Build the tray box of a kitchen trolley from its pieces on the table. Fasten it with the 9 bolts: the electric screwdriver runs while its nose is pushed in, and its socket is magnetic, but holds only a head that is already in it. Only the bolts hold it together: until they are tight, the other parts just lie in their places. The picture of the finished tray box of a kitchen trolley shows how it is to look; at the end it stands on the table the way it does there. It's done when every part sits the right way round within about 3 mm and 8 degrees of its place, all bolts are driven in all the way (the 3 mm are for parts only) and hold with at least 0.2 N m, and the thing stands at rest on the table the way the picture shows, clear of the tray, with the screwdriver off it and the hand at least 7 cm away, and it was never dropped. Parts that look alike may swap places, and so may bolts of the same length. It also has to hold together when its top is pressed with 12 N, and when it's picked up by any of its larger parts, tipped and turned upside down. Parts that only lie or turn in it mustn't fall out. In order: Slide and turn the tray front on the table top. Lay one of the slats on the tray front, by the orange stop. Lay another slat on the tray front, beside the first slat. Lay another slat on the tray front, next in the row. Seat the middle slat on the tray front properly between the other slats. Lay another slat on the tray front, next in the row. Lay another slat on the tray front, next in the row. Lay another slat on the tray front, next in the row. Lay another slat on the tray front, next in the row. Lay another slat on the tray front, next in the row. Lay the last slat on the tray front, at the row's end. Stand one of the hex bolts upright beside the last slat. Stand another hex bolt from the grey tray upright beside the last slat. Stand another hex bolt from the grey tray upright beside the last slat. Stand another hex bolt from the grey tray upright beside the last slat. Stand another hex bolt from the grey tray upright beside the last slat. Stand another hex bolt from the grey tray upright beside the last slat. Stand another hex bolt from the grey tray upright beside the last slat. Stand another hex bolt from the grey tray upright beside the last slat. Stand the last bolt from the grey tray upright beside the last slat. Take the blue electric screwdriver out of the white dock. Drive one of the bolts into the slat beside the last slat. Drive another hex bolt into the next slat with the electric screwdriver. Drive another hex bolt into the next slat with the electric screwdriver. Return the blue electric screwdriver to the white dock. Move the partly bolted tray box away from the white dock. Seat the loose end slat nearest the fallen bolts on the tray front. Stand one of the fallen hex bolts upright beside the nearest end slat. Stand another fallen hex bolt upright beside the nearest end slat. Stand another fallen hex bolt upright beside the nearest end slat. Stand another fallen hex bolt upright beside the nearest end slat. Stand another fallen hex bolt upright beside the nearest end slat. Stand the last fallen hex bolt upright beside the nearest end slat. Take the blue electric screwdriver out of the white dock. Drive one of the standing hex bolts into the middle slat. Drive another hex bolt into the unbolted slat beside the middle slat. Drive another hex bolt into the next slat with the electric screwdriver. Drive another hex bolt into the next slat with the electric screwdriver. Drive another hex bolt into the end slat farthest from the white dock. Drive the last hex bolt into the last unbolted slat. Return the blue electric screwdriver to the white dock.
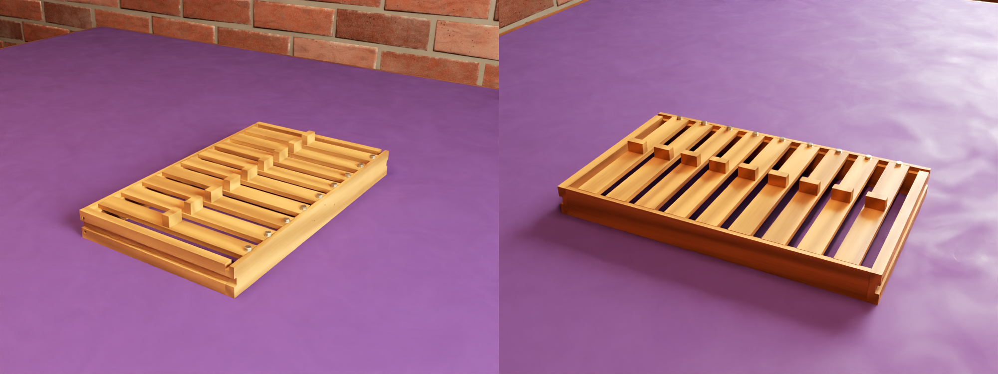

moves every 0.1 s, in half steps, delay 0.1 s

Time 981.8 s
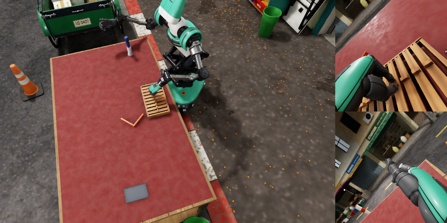C555 R360824697488496401401497512000t564596580i523580605m505584611r487578605l468568591e451874778 L467880552494600499596507526000t516463624i517446626m506455563r490457556l478458551e567861588

L504498491
hold
Lt502476490
hold
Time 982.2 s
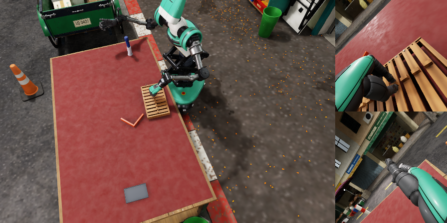C555 R360824697488496401401497512000t564596580i523580605m505584611r487578605l468568591e451874778 L467880550494600499597507525000t516463624i516447626m506455563r490457556l478458551e567860588

hold
Li505527487
Lt502475489
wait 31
L501498497
L503498494
L505498488
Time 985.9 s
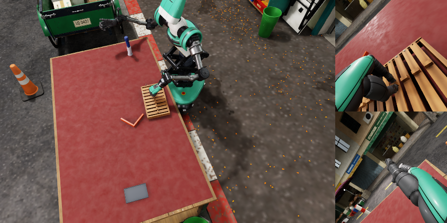C555 R360824697488496401401497512000t564596580i523580605m505584611r487578605l468568591e451874778 L467880550494600499597506525000t516463624i517447626m506455563r490457556l478458551e567860588

L505498485
L506498483t503475489
L507498480500498500500
L509496479
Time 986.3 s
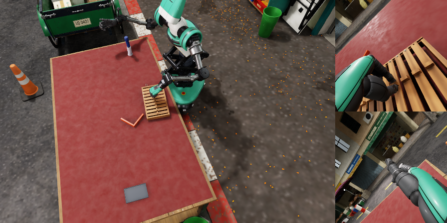C555 R360824697488496401401497512000t564596580i523580605m505584611r487578605l468568591e451874778 L468880547494600499597506525000t515463624i517447626m506455563r490457556l478458551e567860588

L509496479
L507498480
L507498480
L507498480500498500500
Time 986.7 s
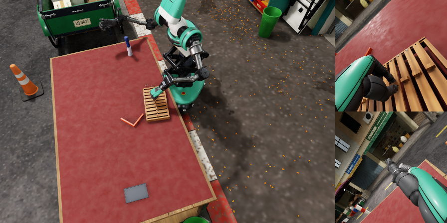C555 R360824697488496401401497512000t564596580i523580605m505584611r487578605l468568591e451874778 L470880543494600499596506525000t515463624i517447626m506455563r490457556l478458551e566859587

L507498480
L507498480
L507496480
L507496480
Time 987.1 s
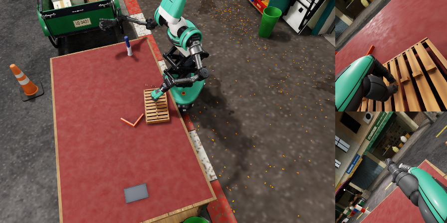C555 R360824697488496401401497512000t564596580i523580605m505584611r487578605l468568591e451874778 L471880538494600499596506526000t515463624i517447626m506455563r490457556l478458551e566858586

L507498480500498500500
L506498478t505475489
L506496478
L509498479
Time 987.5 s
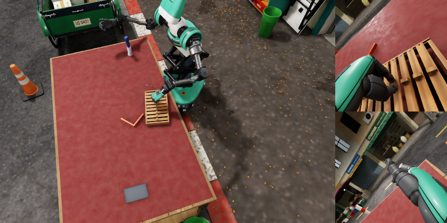C555 R360824697488496401401497512000t564596580i523580605m505584611r487578605l468568591e451874778 L473880533494600499596506527000t514463624i517447626m506455563r490457556l478458551e564858586

L510498481
L508498482500498500500
L507498480
L506500483t506475489
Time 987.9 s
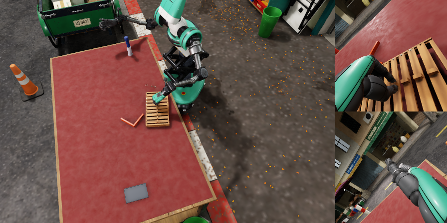C555 R360824697488496401401497512000t564596580i523580605m505584611r487578605l468568591e451874778 L474880529494600499596506527000t514463624i517447626m506455563r490457556l478458551e563857585

L505500488
L502502492
L501502495
L502504499
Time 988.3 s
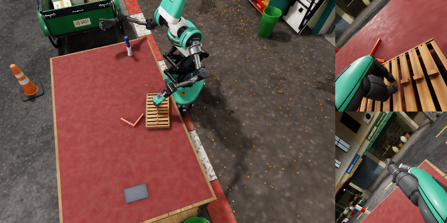C555 R360824697488496401401497512000t564596580i523580605m505584611r487578605l468568591e451874778 L475881526494600499596506528000t514463624i517447626m506455563r490457556l478458551e562857585

L501504502t507475489
L501504502
L500504500
L500504500
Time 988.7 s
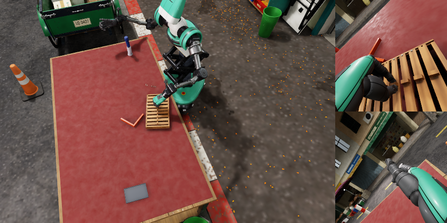C555 R360824697488496401401497512000t564596580i523580605m505584611r487578605l468568591e451874778 L475882526494600499596506528000t514463624i517447626m506455563r490457556l478458551e563857585

L500504500
L500504500t507475489
hold
L500502500
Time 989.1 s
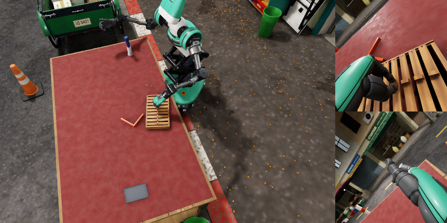C555 R360824697488496401401497512000t564596580i523580605m505584611r487578605l468568591e451874778 L475883526494600499596506528000t514463624i517447626m506455563r490457556l478458551e562857585

hold
L500502500
L501502502t507475489
L501502502i505526487
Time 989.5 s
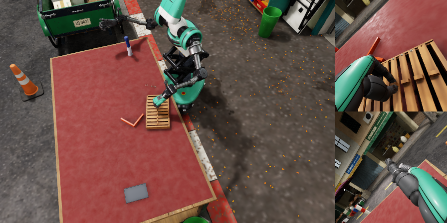C555 R360824697488496401401497512000t564596580i523580605m505584611r487578605l468568591e451874778 L475884526494600499596506528000t515463624i517447626m506455563r490457556l478458551e562858585

Lt508475489
hold
L502504499i505526488
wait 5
Lt507478491i504523490
Lt503491497i501510497
Lt500501500i500499500
Lt500501500
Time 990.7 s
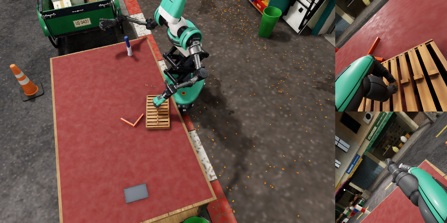C555 R360824697488496401401497512000t564596580i523580605m505584611r487578605l468568591e451874778 L475884526493600499596507528000t514463624i516446626m506455563r490457556l478458551e562858585

Lt500502500i500499500
Lt501503500i500499500
L500502500t501505500i500496499m500500501
Lt501510500i499490498m500499504r500501502l500500503
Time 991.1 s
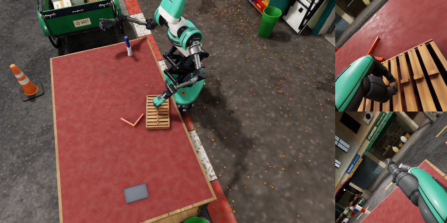C555 R360824697488496401401497512000t564596580i523580605m505584611r487578605l468568591e451874778 L475884526494600499596506528000t514464624i516444627m507455563r490457556l478458551e562858585

Lt501511501m500501504r500502506l500501503
Lt501510501i499495500m500501507r500501504l501502506
Lt500508501i499500500m500500504r500501506l500501503
Lt500506501i500502500m500499504r500501505l500500503
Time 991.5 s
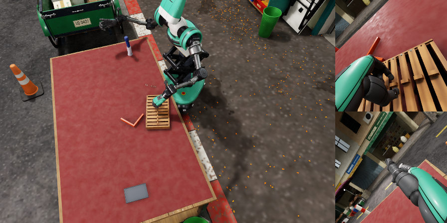C555 R360824697488496401401497512000t564596580i523580605m505584611r487578605l468568591e451874778 L475884526494600499596506528012t515472624i515435625m507456568r490459560l478460555e562858585

Li500502500m500500502r500502503l500500502
Lm500500502r500500502
Lt500503501m500500502r500500501
Ll500501501
Lt500502501
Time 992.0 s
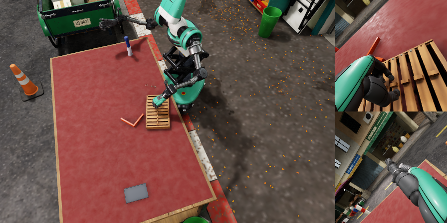C555 R360824697488496401401497512000t564596580i523580605m505584611r487578605l468568591e451874778 L475884526494600499596506528013t515474624i515437625m507456573r490460566l478460559e562858585

Lm499501501
Lt500501501l501500501
hold
hold
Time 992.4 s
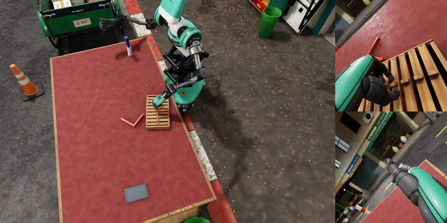C555 R360824697488496401401497512000t564596580i523580605m505584611r487578605l468568591e451874778 L475884526494600499596506528012t515474625i515437625m506457574r490460566l479461560e562858585

hold
Lt499500500
hold
Lt499499500
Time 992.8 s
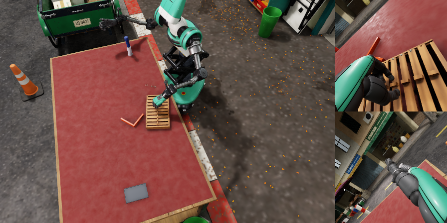C555 R360824697488496401401497512000t564596580i523580605m505584611r487578605l468568591e451874778 L476884526494600499596506528012t515474625i515437625m506457574r490460566l479461560e562858585

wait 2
Lt499499500
L500502500t499498500
L500496500
L500486500t500503500i500496500
L500470500
L500452500t501502499
L500432500t500498499
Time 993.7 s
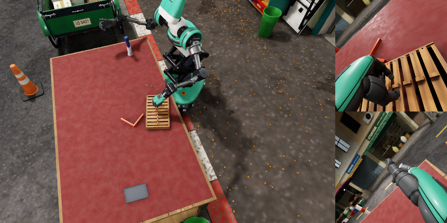C555 R360824697488496401401497512000t564596580i523580605m505584611r487578605l468568591e451874778 L475880526494600499596506528015t515476625i516434625m506457574r490460566l479461560e562857585

L500424500t500498500
L500434500
L500454500
L500478500
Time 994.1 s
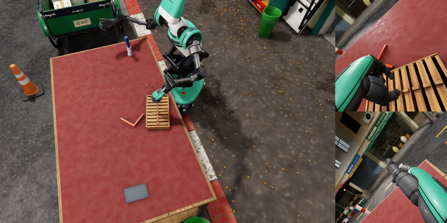C555 R360824697488496401401497512000t564596580i523580605m505584611r487578605l468568591e451874778 L475865526494600499596506528014t515474625i516433625m506457574r490460566l479461560e560852582

hold
hold
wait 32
L501502506500502500500t500497499i499501500
L500506521500506500500t500493498i500505499m500500499r500500499l500500499
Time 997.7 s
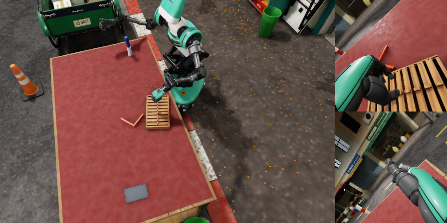C555 R360824697488496401401497512000t564596580i523580605m505584611r487578605l468568591e451874778 L475864526494600499596506528014t515474625i516433625m506457574r490460566l479461560e560851581

L500514539498512501500t501488497i501510497m500500497r500500497l500500497
L500522560498518501500t501487497i502512497l501500497
L502528571500524500500m500500497r500500497l501500497
L501530573502524499500t499509503i498492503m500500502r500500502l500500502
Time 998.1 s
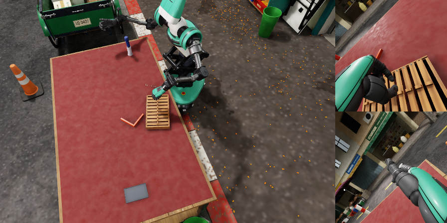C555 R360824697488496401401497512000t564596580i523580605m505584611r487578605l468568591e451874778 L475867534493600498598507519000t516462622i517443623m506457572r490460563l479461557e564853583

L500526564502522499500t499512503r500500502l500500502
L500520548502516499500r500500502
L501510530500510500500m500500501r500500502l500500501
L501504513i500499500m500500501
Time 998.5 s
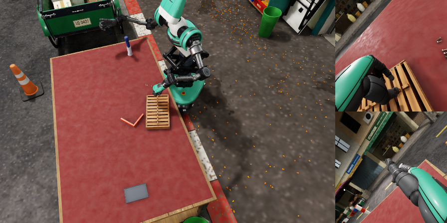C555 R360824697488496401401497512000t564596580i523580605m505584611r487578605l468568591e451874778 L475873547494600499600506504009t515470624i515436626m506457574r490460565l479461559e569857586

hold
hold
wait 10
L500502500
L500512500502498499500
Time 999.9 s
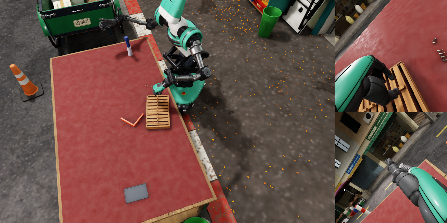C555 R360824697488496401401497512000t564596580i523580605m505584611r487578605l468568591e451874778 L475873549493600500600507502010t515471624i515435626m506456575r490460566l479461559e569857587

L500522500
L497530499500498500500
L497532499500496500500
L500526500
